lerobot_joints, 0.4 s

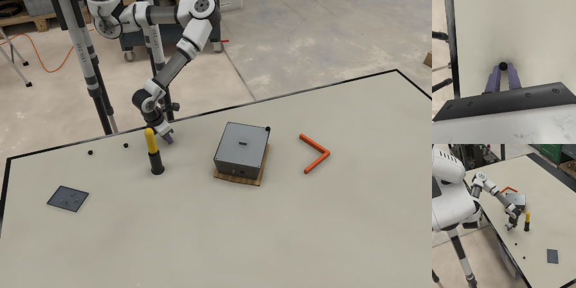R joints -65 101 120 131 103 75 3, 556 95 15, -9 24 -97, 94 34 0, 17. Torso joints 646. Base. Camera 1526 21 954, -67 18 -72, 30 95 -4
{"j1.pos": -64.6, "j2.pos": 101.0, "j3.pos": 120.4, "j4.pos": 130.7, "j5.pos": 102.8, "j6.pos": 75.3, "j7.pos": 3.5, "grip.pos": 15, "t1.pos": 645.5, "forward.pos": 0.0, "left.pos": 0.0, "turn_left.pos": 0.0}

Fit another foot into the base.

{"j1.pos": -69.5, "j2.pos": 103.8, "j3.pos": 116.1, "j4.pos": 131.8, "j5.pos": 98.6, "j6.pos": 73.7, "j7.pos": 7.2, "grip.pos": 0, "t1.pos": 645.6, "forward.pos": 0.0, "left.pos": 0.2, "turn_left.pos": 0.0}
